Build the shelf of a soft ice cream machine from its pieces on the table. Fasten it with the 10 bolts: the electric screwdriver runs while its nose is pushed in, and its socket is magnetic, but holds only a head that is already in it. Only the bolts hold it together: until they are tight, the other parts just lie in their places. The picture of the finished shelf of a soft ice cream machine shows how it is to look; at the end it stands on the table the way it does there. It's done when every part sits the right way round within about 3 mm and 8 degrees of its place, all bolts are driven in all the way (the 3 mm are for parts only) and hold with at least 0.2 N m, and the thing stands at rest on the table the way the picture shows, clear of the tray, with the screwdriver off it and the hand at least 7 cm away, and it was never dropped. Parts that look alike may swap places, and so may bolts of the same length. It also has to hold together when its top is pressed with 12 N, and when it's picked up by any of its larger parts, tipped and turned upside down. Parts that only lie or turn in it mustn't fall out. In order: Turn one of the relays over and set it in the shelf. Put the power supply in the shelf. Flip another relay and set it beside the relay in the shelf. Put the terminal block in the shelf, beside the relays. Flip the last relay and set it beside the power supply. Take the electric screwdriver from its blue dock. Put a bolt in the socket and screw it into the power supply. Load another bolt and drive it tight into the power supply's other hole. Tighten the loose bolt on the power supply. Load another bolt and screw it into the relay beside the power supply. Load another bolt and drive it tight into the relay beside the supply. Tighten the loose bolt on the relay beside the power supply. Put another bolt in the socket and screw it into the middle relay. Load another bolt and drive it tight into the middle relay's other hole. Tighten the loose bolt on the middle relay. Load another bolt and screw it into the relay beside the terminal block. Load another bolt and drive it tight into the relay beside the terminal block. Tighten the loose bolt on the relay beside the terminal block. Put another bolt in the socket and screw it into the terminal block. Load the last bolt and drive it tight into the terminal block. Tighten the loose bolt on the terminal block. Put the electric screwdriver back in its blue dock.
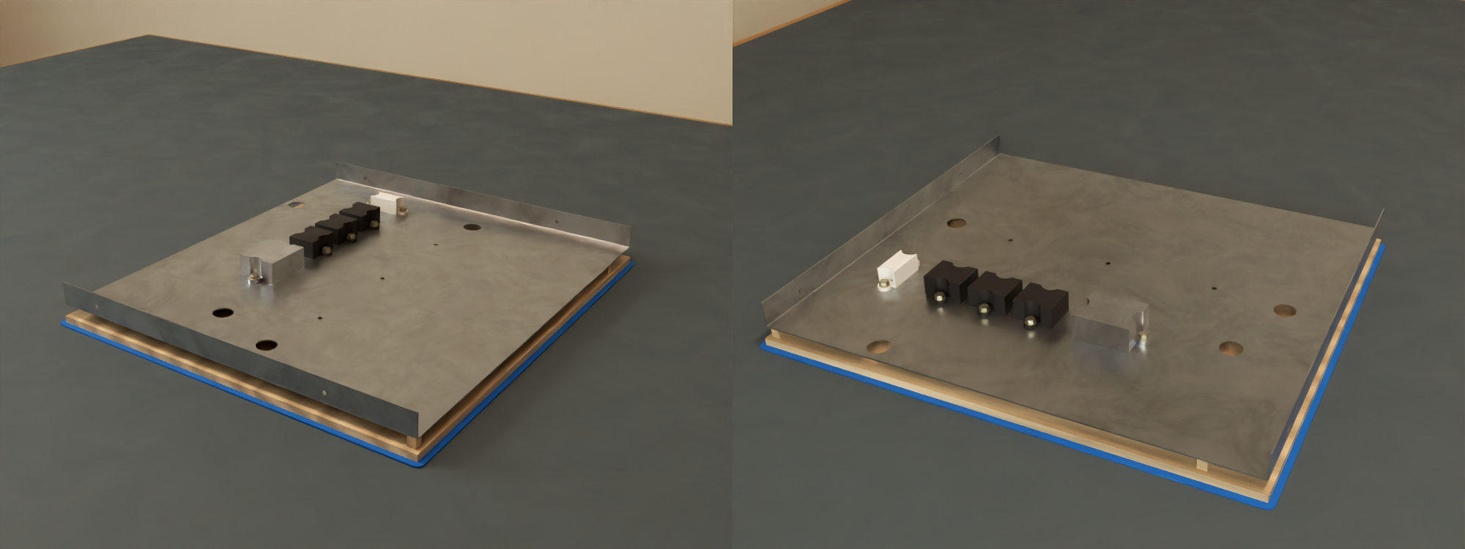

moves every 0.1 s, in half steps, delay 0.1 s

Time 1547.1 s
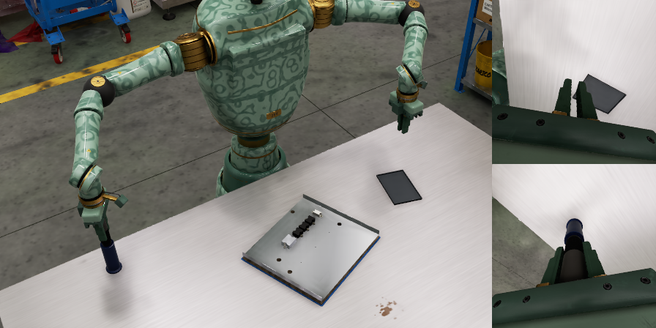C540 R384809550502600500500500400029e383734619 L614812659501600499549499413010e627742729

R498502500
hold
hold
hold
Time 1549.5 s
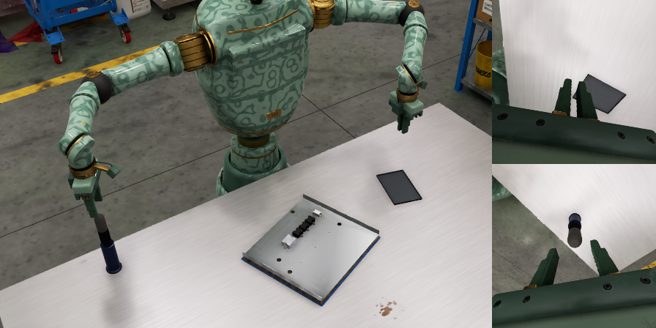C540 R383783550502600500500500400052e380733622 L614812659501600499549499413010e627742729

done
